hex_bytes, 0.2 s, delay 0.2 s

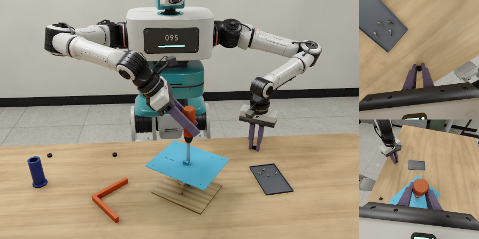R 41 503 834, 64 76 6, 8 0 -100, 37. L 292 728 1063, 3 100 6, -90 0 43, 17. Base. Camera 1503, 0 50 87, 100 0 0

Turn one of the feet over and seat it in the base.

83C7F47CE800800800C86800800800800800800FF0800800800
